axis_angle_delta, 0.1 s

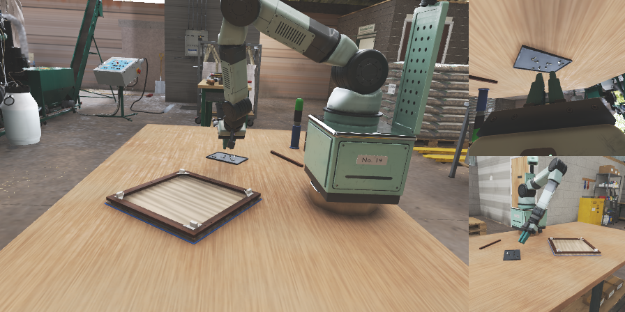R 345 -312 78, 10 -66 -75, 99 16 -1, 13. Camera 373 879 396, -4 -96 -29, -100 3 5

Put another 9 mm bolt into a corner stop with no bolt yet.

position: 0.3 -3.8 0.3; rotation: -0.81 -0.08 -0.58 9.5
